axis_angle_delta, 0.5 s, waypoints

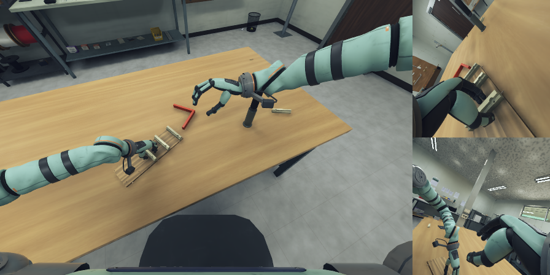R 440 10 299, -31 66 -69, 24 76 61, 36, tips 12 15 105, 18 63 106, 3 64 105. L 433 247 24, 6 8 -99, -79 62 1, 29, tips 13 -19 104, 18 -60 105, 4 -60 105. Base. Head 0 48. Camera 142 1 586, 56 0 -83, 0 -100 0

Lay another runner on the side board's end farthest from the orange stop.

right position: 0.0 0.0 0.0; gripper: 3.6; thumb: 0.0 0.0 0.0; index: 0.0 -0.1 0.0; middle: 0.0 0.0 0.0
left position: 0.0 0.0 4.8; rotation: 0.36 -0.88 0.30 0.1; gripper: 2.8; thumb: 0.0 0.0 0.0; index: 0.0 0.0 0.0; middle: 0.0 0.0 0.0
base: 0.0 0.0 0.0
head: 0.1 0.0
